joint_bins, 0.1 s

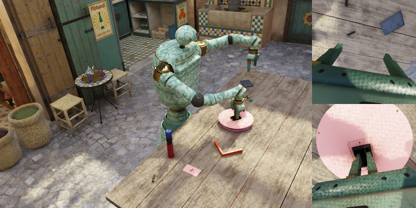R joints 77 7 -77 70 103 -111 43, 531 -11 50, -4 0 -100, 81 -59 -4, 15. L joints 95 73 -73 107 137 -127 79, 454 399 235, 0 0 -100, 0 100 0, 110. Torso joints 270. Base. Camera 1156 -1445 1173, -59 61 -54, 76 64 -11

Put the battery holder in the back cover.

127 130 128 132 125 130 130 19 128 128 128 128 128 128 128 255 128 128 128 128
